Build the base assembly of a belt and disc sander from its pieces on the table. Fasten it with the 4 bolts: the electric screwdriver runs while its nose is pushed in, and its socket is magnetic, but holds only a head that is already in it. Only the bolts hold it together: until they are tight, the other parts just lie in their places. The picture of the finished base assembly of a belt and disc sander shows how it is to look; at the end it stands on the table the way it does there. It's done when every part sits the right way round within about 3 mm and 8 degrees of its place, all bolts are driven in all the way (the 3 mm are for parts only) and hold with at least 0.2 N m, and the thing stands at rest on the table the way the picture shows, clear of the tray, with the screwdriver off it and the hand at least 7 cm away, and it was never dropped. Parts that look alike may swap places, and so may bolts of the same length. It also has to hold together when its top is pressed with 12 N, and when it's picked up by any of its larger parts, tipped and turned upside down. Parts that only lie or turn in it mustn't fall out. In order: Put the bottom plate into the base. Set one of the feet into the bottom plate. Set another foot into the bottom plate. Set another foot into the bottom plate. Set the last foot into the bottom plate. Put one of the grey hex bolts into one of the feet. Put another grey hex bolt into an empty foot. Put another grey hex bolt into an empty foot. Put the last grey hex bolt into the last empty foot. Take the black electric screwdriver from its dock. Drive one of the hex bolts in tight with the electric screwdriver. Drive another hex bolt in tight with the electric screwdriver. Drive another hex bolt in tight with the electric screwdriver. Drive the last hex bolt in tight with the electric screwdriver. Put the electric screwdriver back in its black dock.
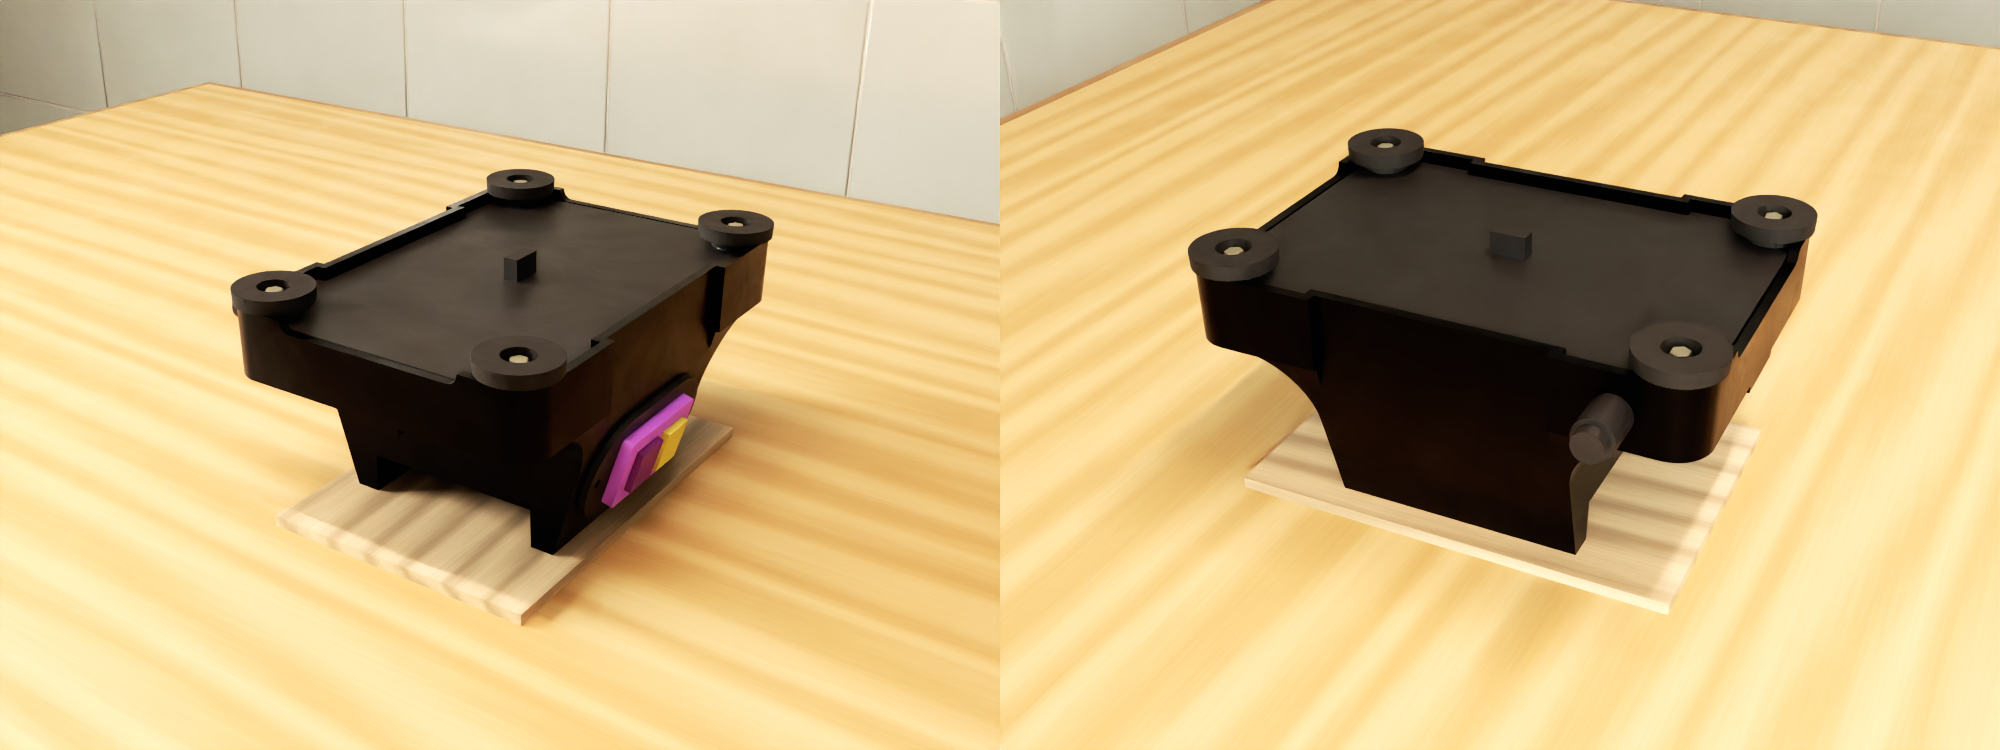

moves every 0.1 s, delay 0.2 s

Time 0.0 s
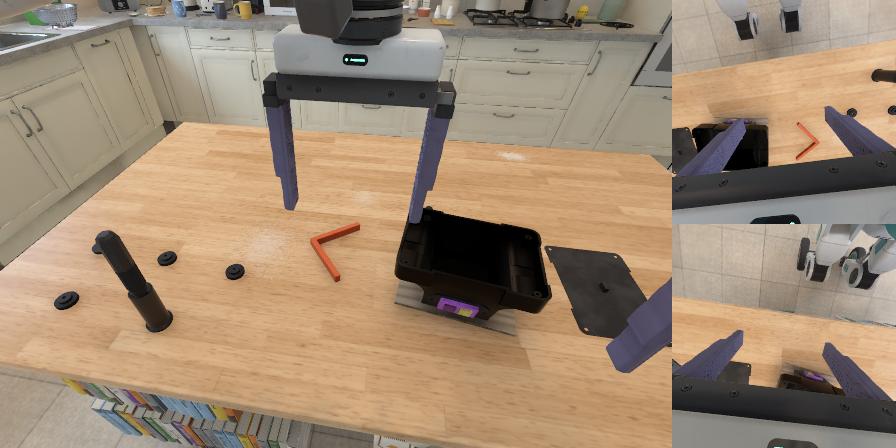C541 R581572285500600499401500514128e626499224 L504557322500600500401500514128e432504303 E509541

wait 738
R498500500500502502500
R495500499500504504500
R492500499500507506500e501500494
R489499498500509508500
R486498499500511509500e502502491
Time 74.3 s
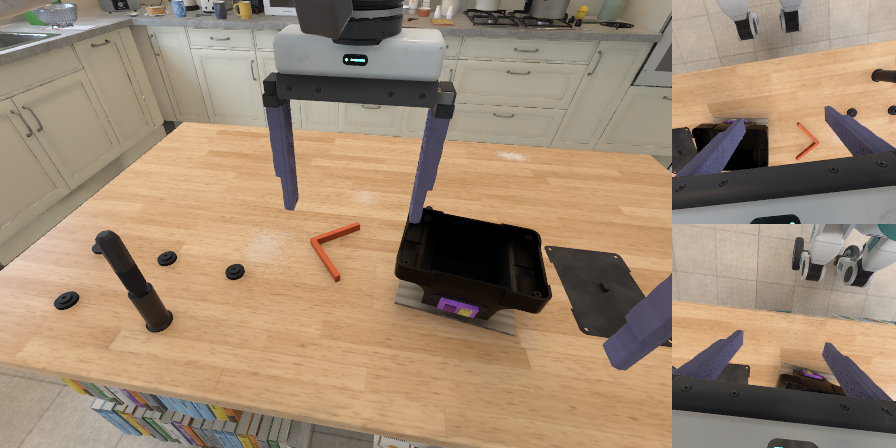C541 R579572285494600500402494520128e626500223 L504557322500600500401500514128e432504303 E509541

R483497500500514512500e502502489
R480495500500517515500e502504487
R477493501499519517500e504506486
R475489504499521519500e504508486
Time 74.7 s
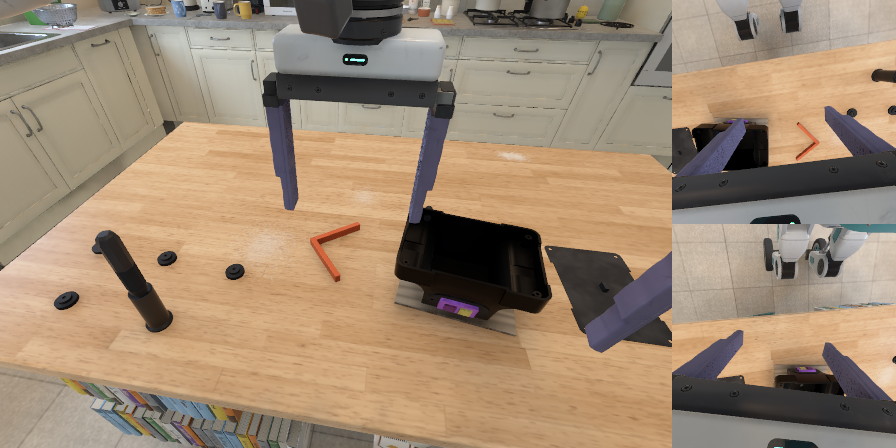C541 R572571285477597503411478540128e627501218 L504557322500600500401500514128e432504303 E509541

R473485507498523522500e504509485
R472480509496524525500e504511484
R472475512495526527500e504513485
R474470516493527530500e505515485
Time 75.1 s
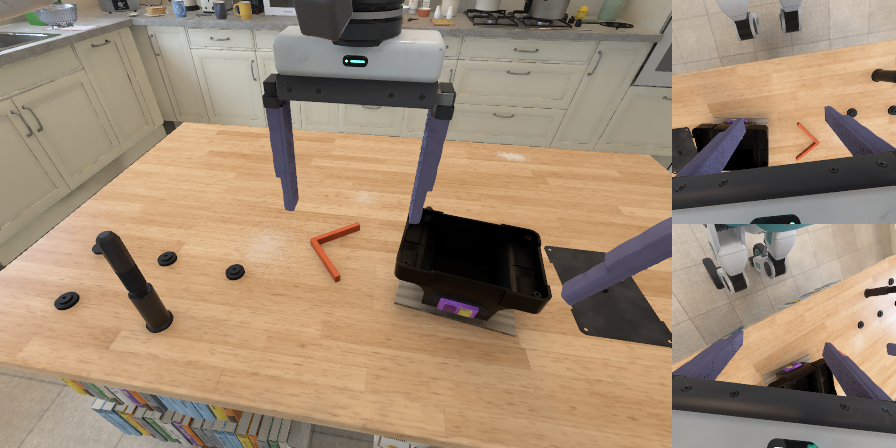C541 R560564287449585512441456568128e629504212 L504557322500600500401500514128e432504303 E509541

R477464519491528532500e505517485
R481459522488529535500e505519486
R486455524486528538500
R493452527484527540500
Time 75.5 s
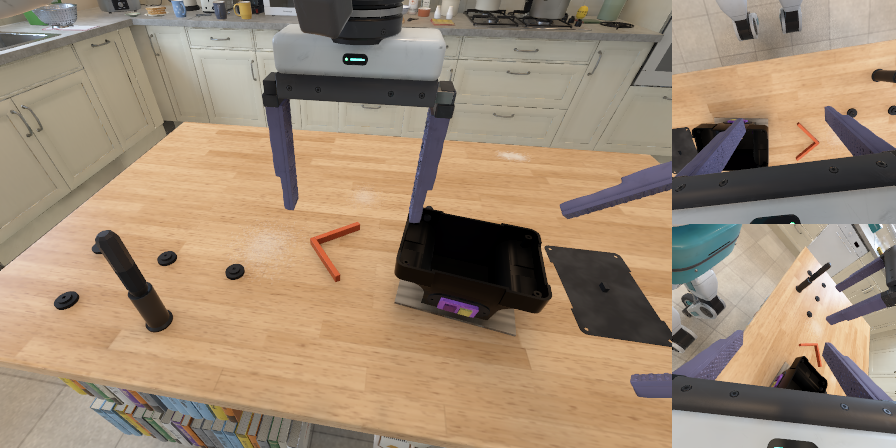C541 R550548295423557529499453588128e631511205 L504556322500600500401500514128e432504303 E509541

R501451529481526543500
R509452530478524545500
R516457532476521546500e505522498
R522464533473519548500e505525502
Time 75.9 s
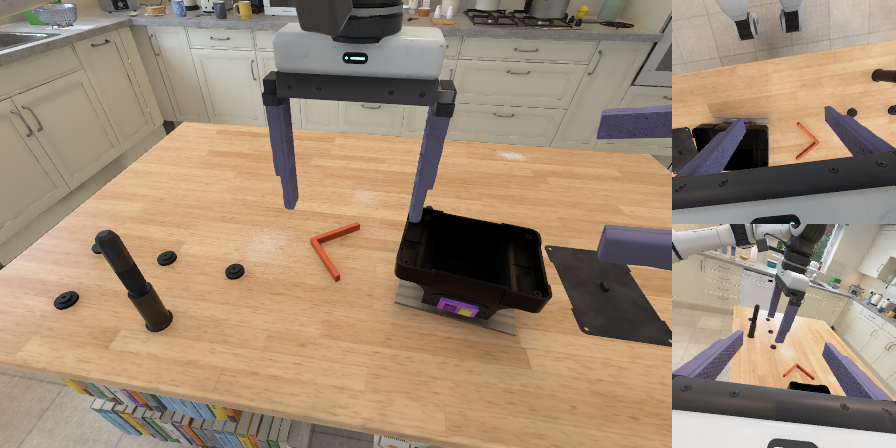C541 R550528307416516551552499585128e633520202 L504556322500600500401500514128e432504303 E509541

R526473534471517549500
R527483534469514549500e505523508
R525495534466511549500
R521507533465509549500
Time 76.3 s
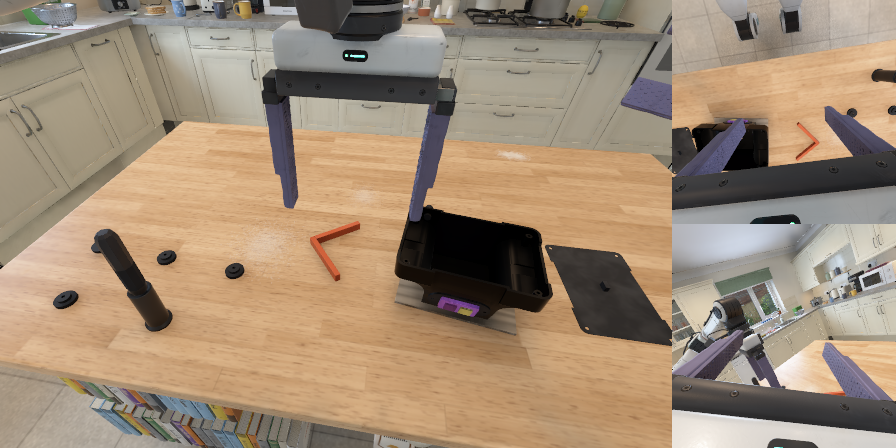C541 R561515322432488572544571555128e635530204 L504556322500600500401500514128e432504303 E509541

R517520532463508547500
R511528529463507543500e502514519
R507534526463507539500e502509520
R503537522464508535500e501505521 Le500501500
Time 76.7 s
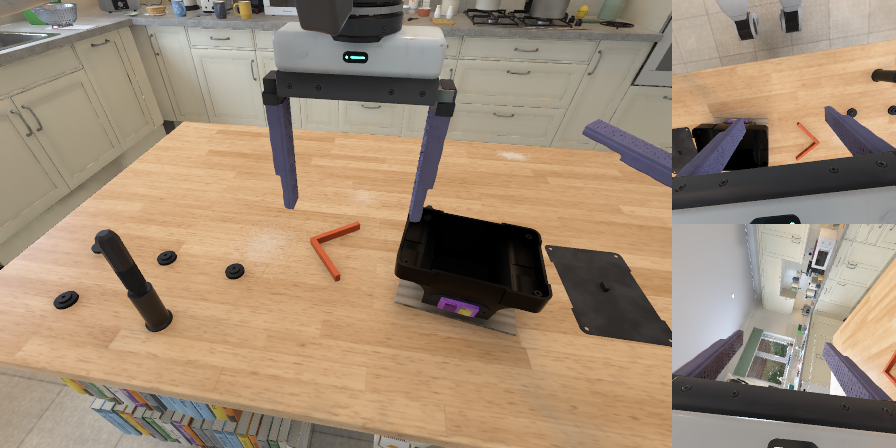C541 R567524335450491586484599501128e637538211 L504557322500600500401500514128e432504303 E509541

R502538517465509530500
R504538515462511530500e500495522
R504538510461512526500e500488523 Le500499499
R505531503469511517500
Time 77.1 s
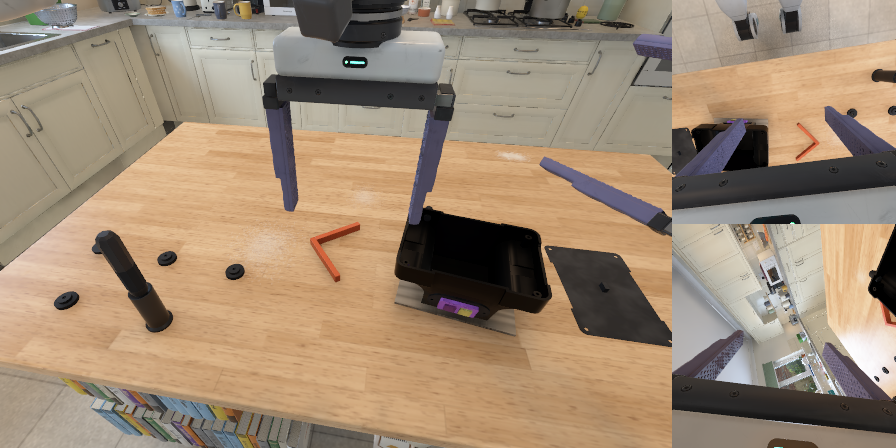C541 R569539343460516590442572462128e637540219 L504557322500600500401500514128e432504303 E509541

R508525498471512512500e499487517
R507519493473511509500e498482515 Le500499500
R507518488476511507500
R508515484476511506500e497484511
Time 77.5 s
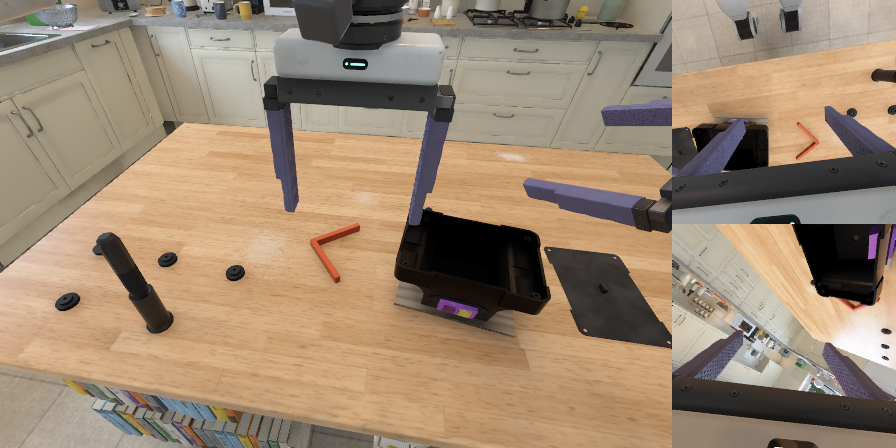C541 R571551342468546583423538449128e636535226 L504557323500600500401500514128e432504304 E509541

R507511481478510504500
R507509478479510502500e496481508
R506507476480510501500
R507503474481509501500e496481505
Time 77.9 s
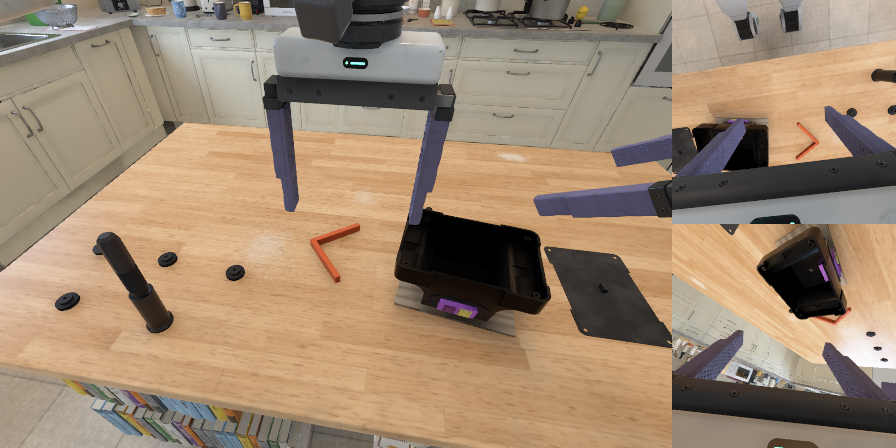C541 R574556334476570567413515453128e635527230 L504557323500600500401500514128e432504303 E509541

R507502473483509500500
R508500473484508499500e496482502
R507499473485508499500
R507496474487508499500e496484499
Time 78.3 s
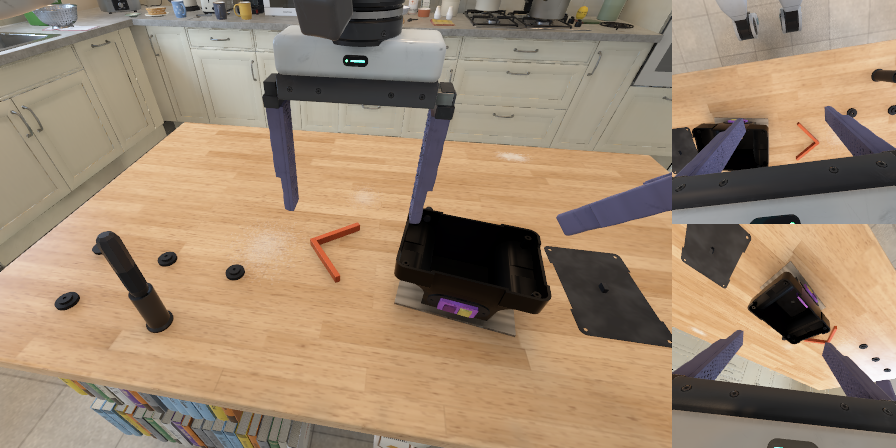C541 R578557322484585550407504463128e633520231 L504557322500600500401500514128e432504303 E509541

R507496476488507498500
R507495478489506498500e496487499
R505495480491505499500
R505495482492504499500e497490498
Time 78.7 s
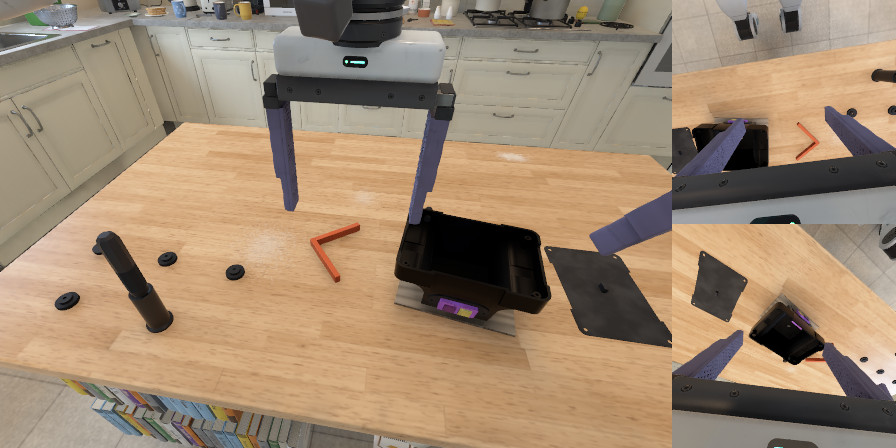C541 R581555312491593535404501473128e632514231 L504557322500600500401500514128e432504303 E509541

R504496485493503498500
R503497489495503498500
R502498492497502499500
R502498495498501500500
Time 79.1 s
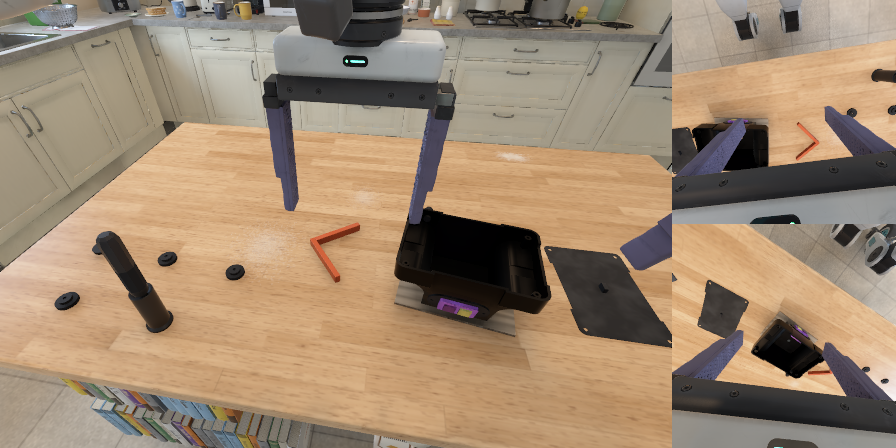C541 R583553305494596526402500478128e631511230 L504557322500600500401500514128e432504303 E509541

R501499498499501500500
hold
R500500500
hold
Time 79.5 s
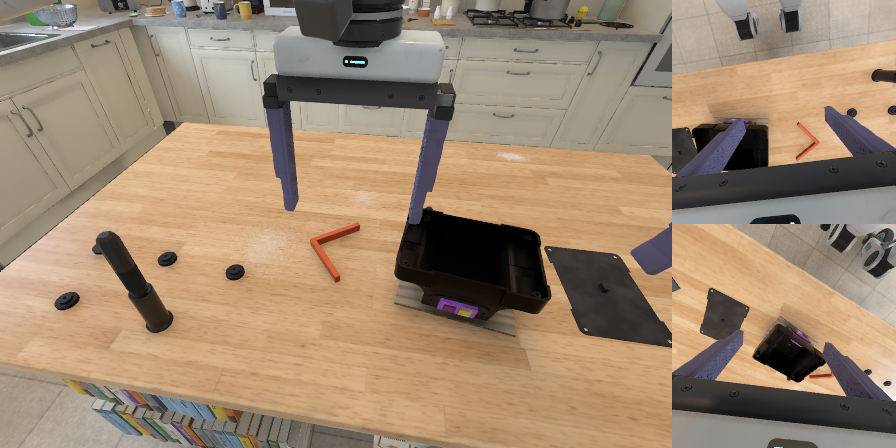C541 R583553304495597524402500480128e631511230 L504557322500600500401500514128e432504303 E509541

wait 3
E490501
E465504
E432508
E405511
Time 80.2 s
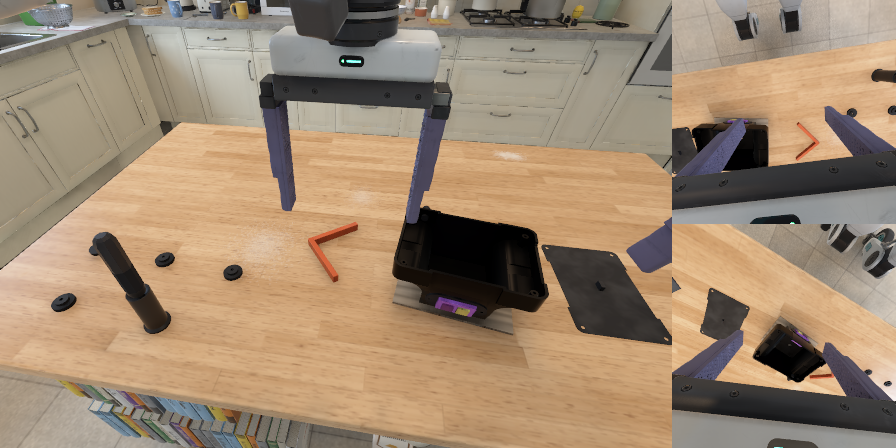C541 R580553307494597524403500475128e631511236 L499557323500600500400500510128e429504300 E507541

E394512
E403511
E430508
hold
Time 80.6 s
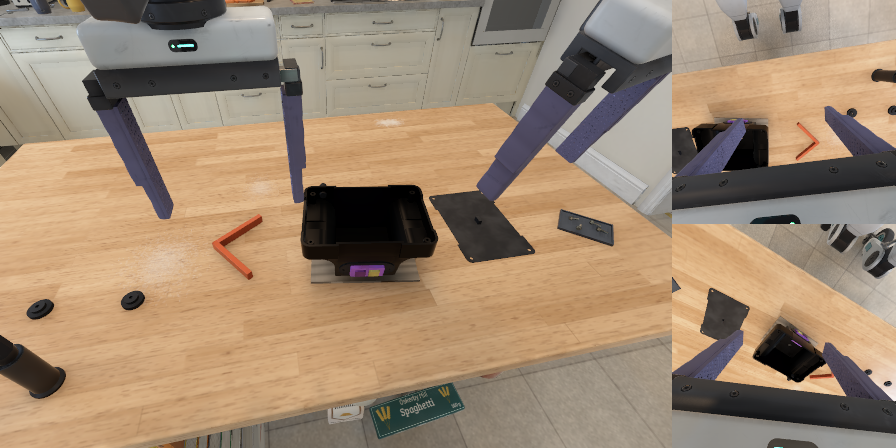C544 R542552334485597520421500438128e617510289 L462556315500600500405500469128e407503266 E483544

hold
hold
hold
hold
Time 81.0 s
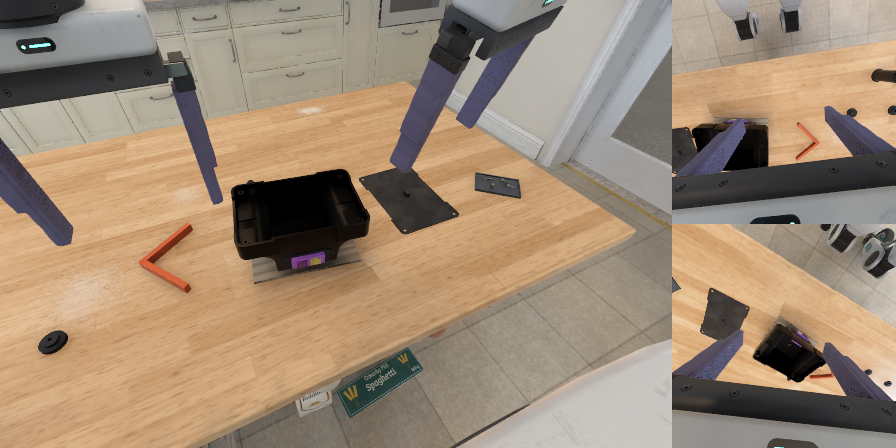C545 R528551338482597517430500428128e608510304 L451555309500600500410500456128e403503253 E475545

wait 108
R501500500 L501500501 B500500494
R507500499500502500500 L505500503500502500500 B500500481
R517500497500504500500 L513500507500504500500 B500500465
R525500495500505500500 L520500510500505500500 B500500451
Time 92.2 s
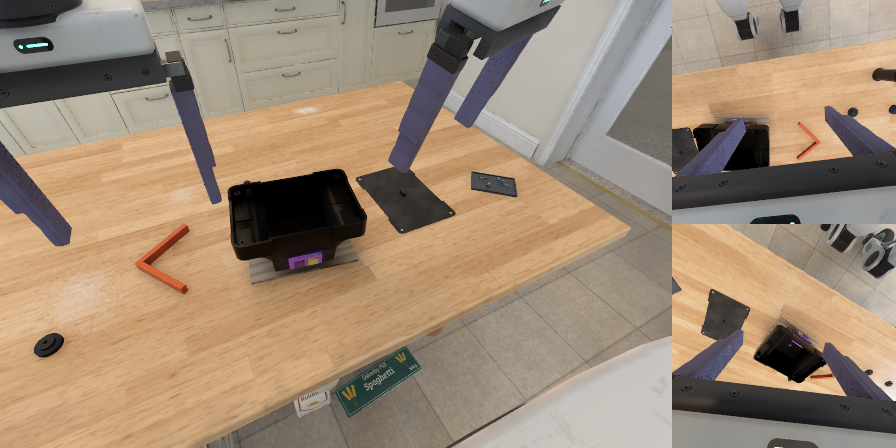C545 R529551338483597518430500429128e609510304 L452556310500600500410500457128e404503254 E475545

R527500494500506500500 L522500511500506500500 B500500441
R523500494500505500500 L519500509500506500500 B500500434
R516500495500504500500 L514500506500504500500 B500500432
R509500497 L508500503501502500500 B500500435
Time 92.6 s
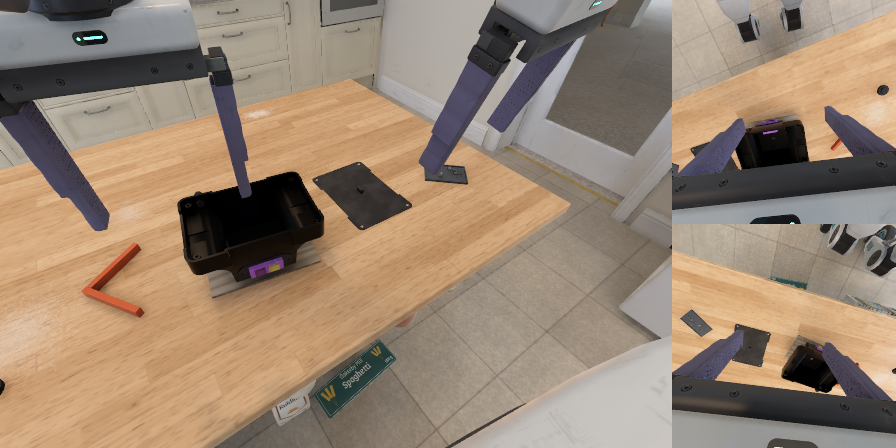C545 R539551336484597519424500435128e615517299 L460556314500600500406500465128e411503259 E475545

R501500499 L501500500501500500500 B500500442
R492500502500498499500 L493500497500498500500 B500500453
R484500504500496499500e491486505 L486500494500496500500 B500500468
R477500506499495499500 L481500491500495500500 B500500485
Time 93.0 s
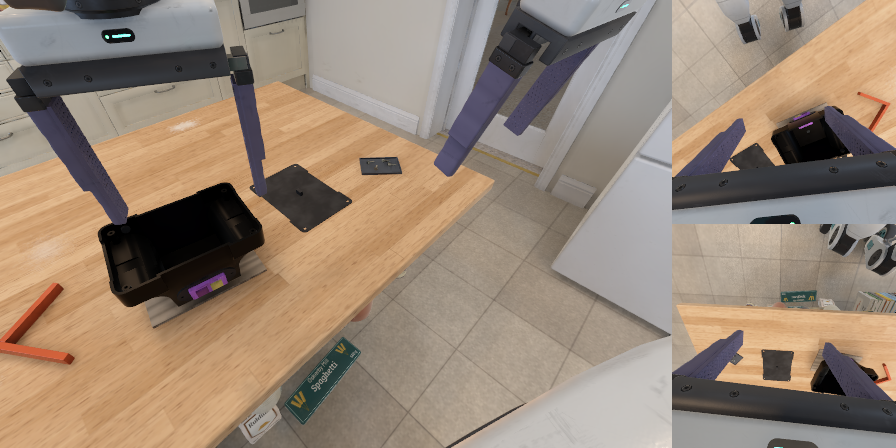C545 R540551336484597520424500435128e616517299 L461555314500600500406500465128e411503260 E475545

R473499506500494500500 L478500489500494500500 B506500497
R475500505500494500500 L480500490500494500500e483498486 B520500501
R482501505500496500500 L486501495500496499500 B535500501
R491502505 L493502500 B544500500
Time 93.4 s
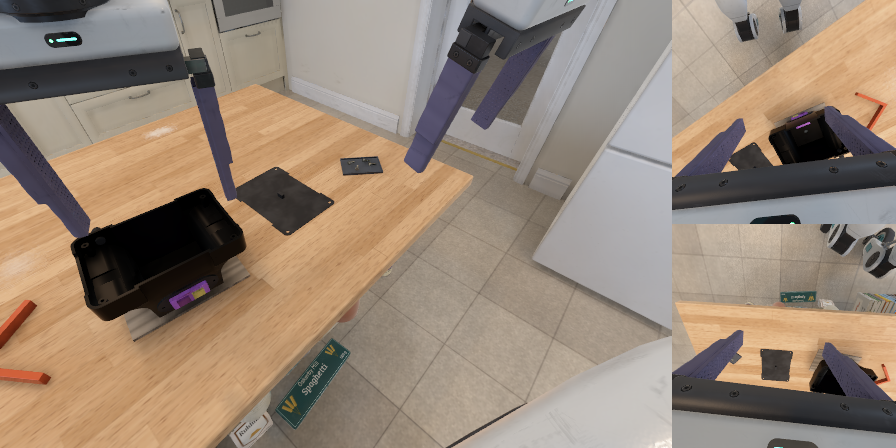C545 R530551338483597518429501429128e609510304 L453555310499600501409500458128e404503256 E475545

R496501503 L497501500 B542500500
B531500500
B514500500
R500498497 L500499497500499501500 B502500507
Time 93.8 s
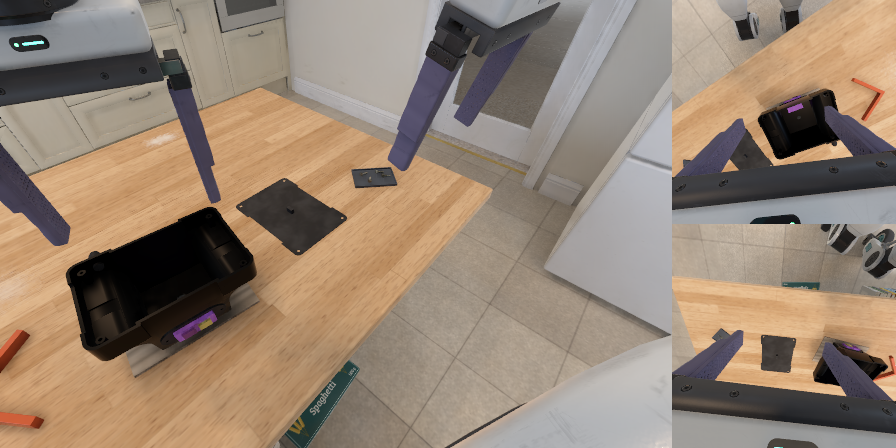C545 R527551338483597517430500428128e608508303 L451555309501600500410500456128e403503252 E475545

R493498498500498501500 L495499494500498501500 B498500522
R481500502500495500500 L486499491501496500500 B498500538
R473501505500494499500 L478501489500494499500 B500500552
R472500503501494500500 L479500487500494500500 B500500562
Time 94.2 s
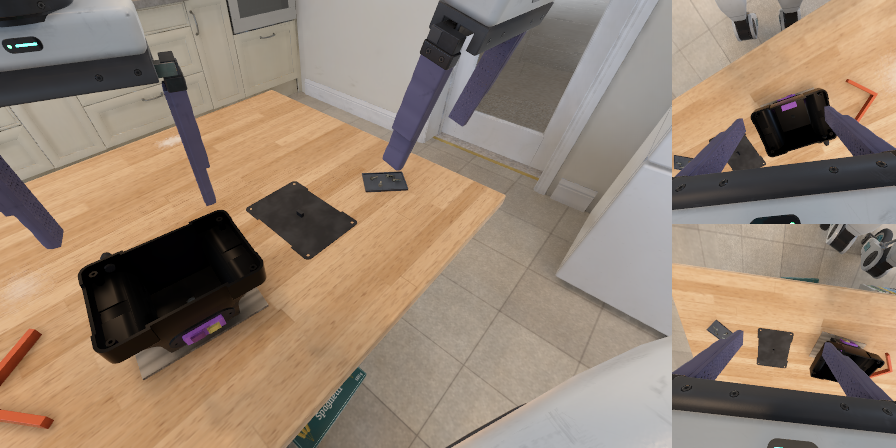C545 R523551339481597516433500426128e605507305 L448555307500600500411500453128e400503251 E475545

R477500502501495500500e484489506 L484500488500495500500 B500500567
R485500501500496500500 L489499491500496500500 B500500568
R493499500 B501500564
R501500500500500501500 L501500501 B501500556
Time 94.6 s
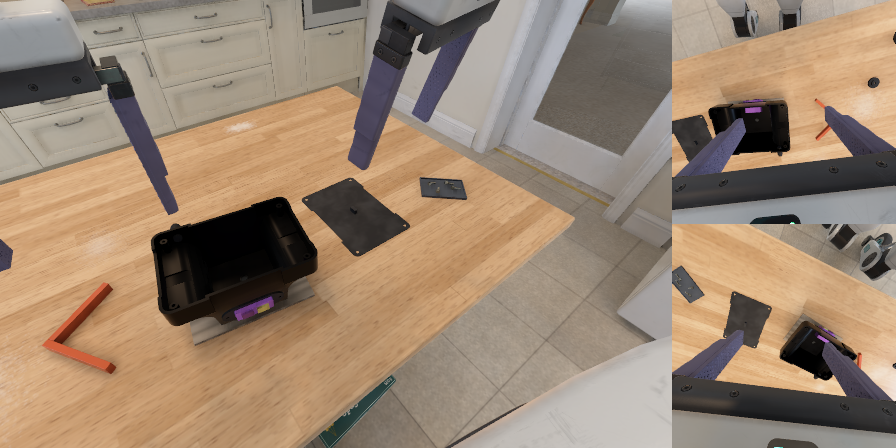C545 R514551340481597515439500421128e598502309 L441555302500600501415500447128e394504245 E475545

R510500500501502501500 L508500505499502500500e507496506 B500500544
R518500499501504501500 L514500509500504500500 B500500529
R525500497500506500500 L518500512500506501500 B500500513
R528500497500506500500 L520501514500506501500
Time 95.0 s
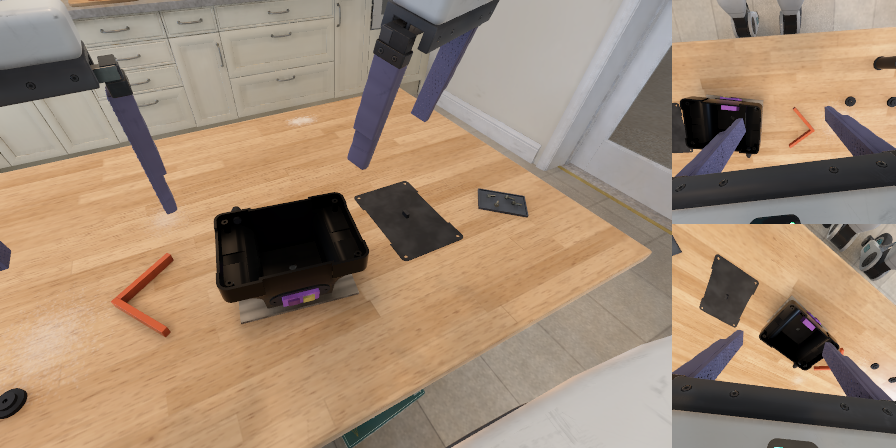C545 R517551340481597516437500423128e601504308 L444555304501600500414501449128e397503247 E475545

R524500498500505500500 L518500512500506500500
R515500498500504500500 L512500506
R506500498 L505500503
R502500499 L501500501500501500500
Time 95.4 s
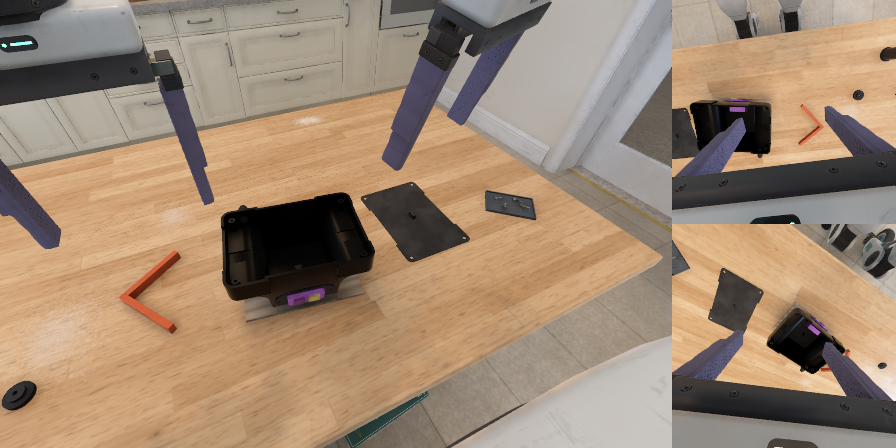C545 R527551339482597518431500428128e608509304 L451555309500600500410500456128e402503253 E475545

hold
hold
hold
R500500500
hold
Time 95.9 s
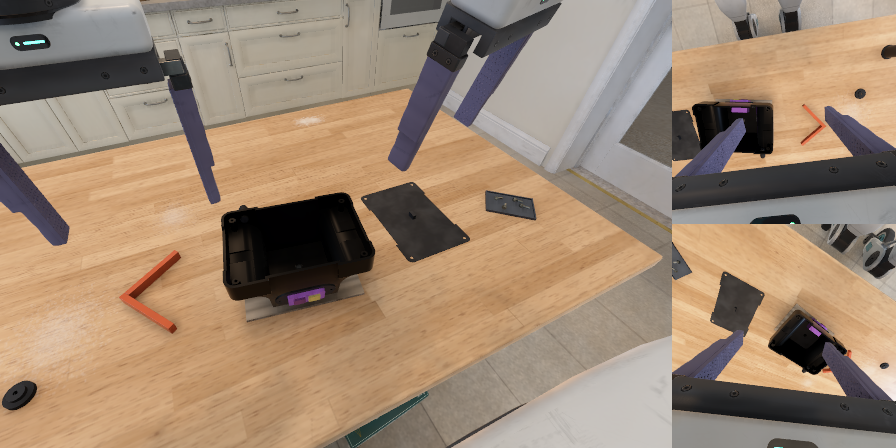C545 R528551338482597518431500428128e608509304 L451555309500600500410500456128e403503253 E475545

hold
E509500
E532502
E564503
E595505
E613506
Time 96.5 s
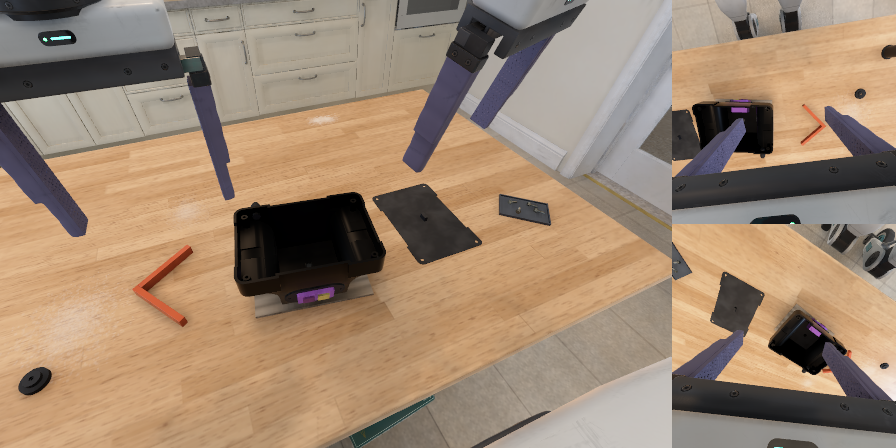C545 R539551335484597520423500436128e616509291 L460555314500600500406500467128e406503264 E481545

E614506
E596505
E563503
hold
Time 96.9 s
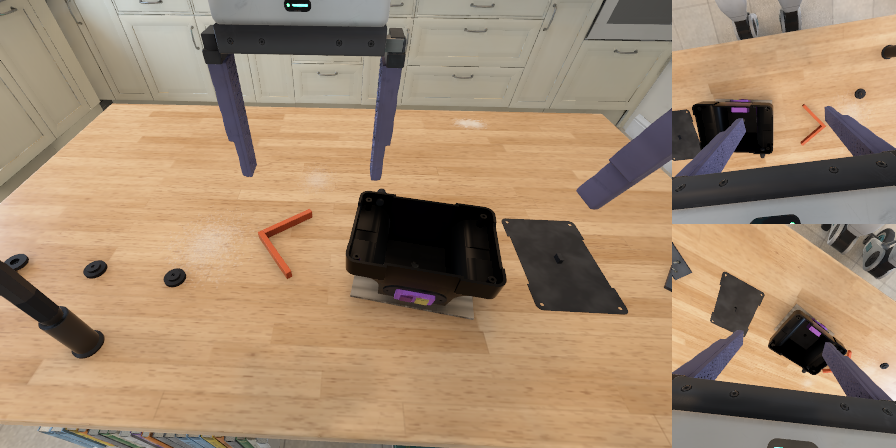C547 R582550306495597525402500478128e630508232 L503554324500600500401500514128e432503304 E509547

hold
hold
hold
hold
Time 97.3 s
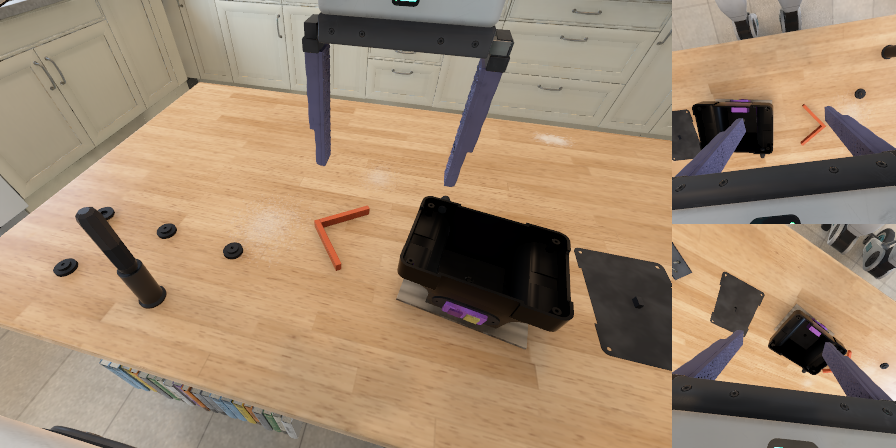C547 R590550296498597525401500489128e630508218 L513554323500600500403500525128e440502311 E515547

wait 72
R501502501 L498502501
R505507504 L493508503
R511515507499501500488 L485515507501498500491
R517524512498502500500 L476524511503493501500
R522532515498504500468 L469530514504489501477
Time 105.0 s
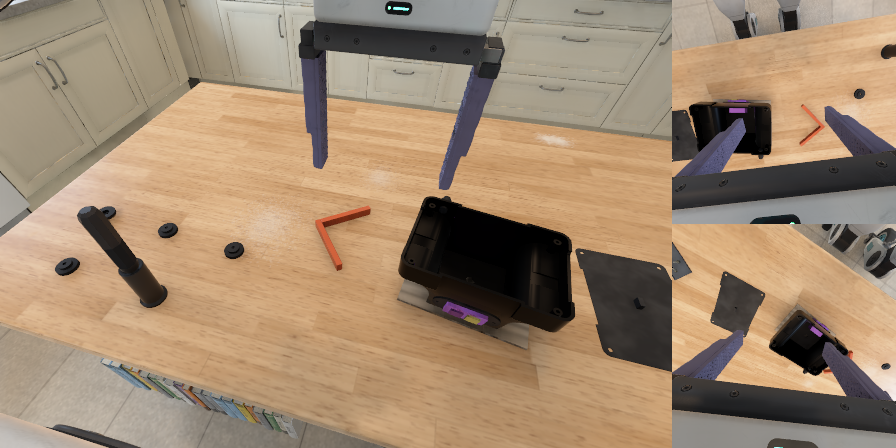C547 R593553298498597524400500490128e630510218 L510558324500600501403500523128e436504312 E515547

R526536517497506500500 L465534516506485502500
R528537518496506501472 L463536518508482502476e470510498
R528538519495506501500e499503515 L462536518508481502500
R528538519495507500480 L461536518508481503486
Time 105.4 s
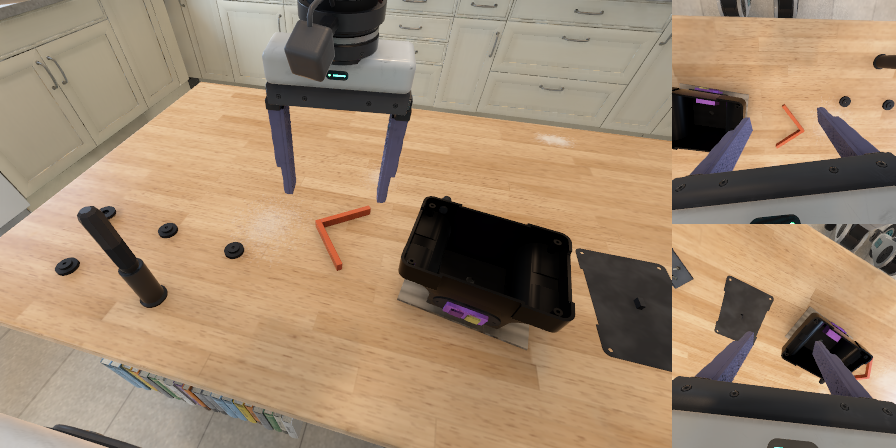C547 R603568305498598519400499497076e631514222 L495572331496599510400496502091e423509312 E515547

R528538519496507499500 L461536518508481503500
R529539519496507500480 L461535517508481502486
R529538519496507500500 L462535517509481502500
R528538519496507500493e493506528 L462536517509481503495e484513496
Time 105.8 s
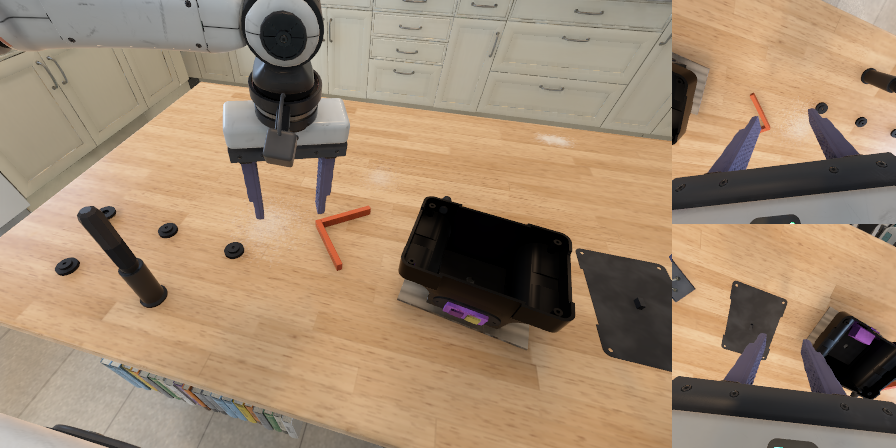C547 R616586313499599511400499508037e630516231 L478588339489597519404494472063e412516310 E515547

R527538519496507500500 L462537517508481503500
R527538518496507500500 L462537516508481502500
R525540517496507500500 L463537516508481502500
R523540516496506500500 L465537516508483502500e493516499
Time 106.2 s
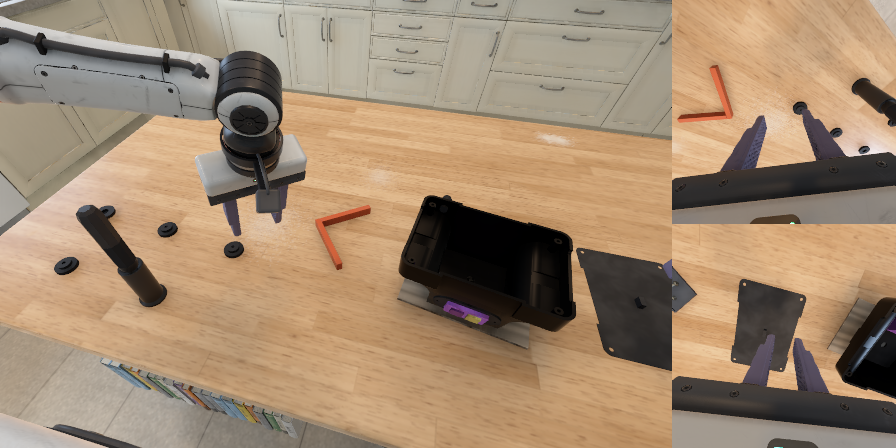C547 R628602321499600504402499518030e626520244 L461604346478594527416496445058e405522309 E515547

R519539514497505500500 L470536516506487502500
R513534510 L476532513504492501500
R507525506500501499500 L484524509
R502515503 L492515505501499500500
